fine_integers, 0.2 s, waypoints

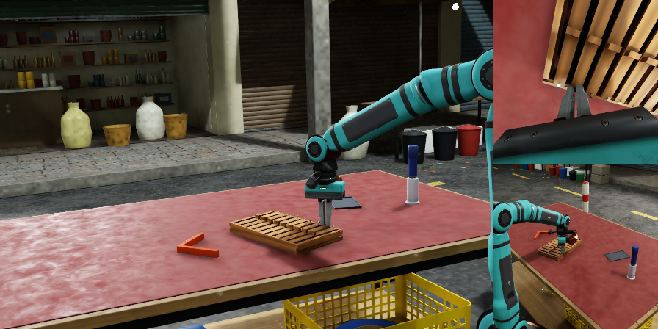R 598 127 45, 0 1 -100, 79 62 0, 6. Base. Camera -666 1140 532, 85 -50 -19, -52 -85 -5
59791,12680,4489,-13716,-28184,-70,625,0,0,0

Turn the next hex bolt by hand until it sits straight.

59626,12657,4276,-21086,-23255,-206,646,6,-15,-2
